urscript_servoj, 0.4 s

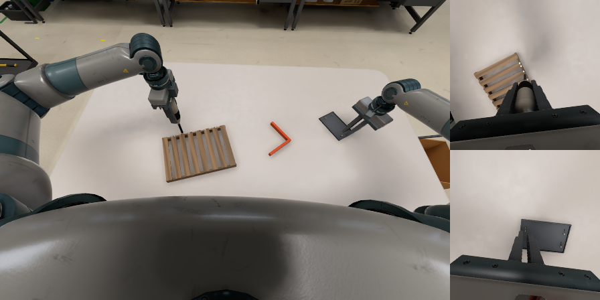R joints 42 68 -58 86 -107 75 -101, 535 -573 38, 0 -1 -100, 89 45 0, 11. L joints 66 45 -74 121 -105 98 -19, 506 210 175, 0 0 -100, 100 -3 0, 36. Torso joints 767. Base. Camera 116 0 710, 42 1 -91, 2 -100 0
servoj([0.7269, 1.1782, -1.0088, 1.4934, -1.8601, 1.3113, -1.7707]) # right
rq_move(234) # right
servoj([1.1581, 0.7847, -1.2896, 2.1065, -1.8285, 1.7022, -0.3351]) # left
rq_move(184) # left
set_torso([0.767])
set_base([0.000, 0.000, 0.0000])

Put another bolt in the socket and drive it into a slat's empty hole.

servoj([1.1500, 0.7840, -1.2939, 2.1027, -1.8394, 1.6952, -0.3380]) # left
rq_move(254) # left
set_base([0.000, 0.000, 0.0005])
